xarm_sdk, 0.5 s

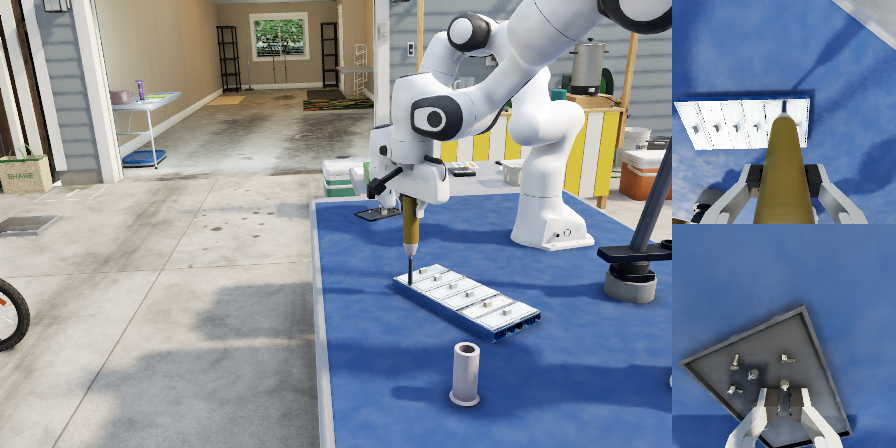R 463 -664 775, 0 0 -100, -9 100 0, 9. L 488 -53 969, 0 0 -100, 47 -88 0, 35. Camera 710 1047 1322, -5 -94 -33, -100 6 -3
right.set_servo_cartesian([462.7, -663.7, 775.3, -179.9, -0.2, -174.6])
right.set_gripper_position(96)
left.set_servo_cartesian([488.5, -52.8, 969.3, 179.9, 0.0, 28.1])
left.set_gripper_position(368)

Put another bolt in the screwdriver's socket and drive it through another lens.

right.set_servo_cartesian([462.7, -663.8, 774.7, -180.0, -0.1, -174.6])
right.set_gripper_position(34)
left.set_servo_cartesian([487.8, -52.2, 963.7, 179.6, 0.0, 28.0])
left.set_gripper_position(262)
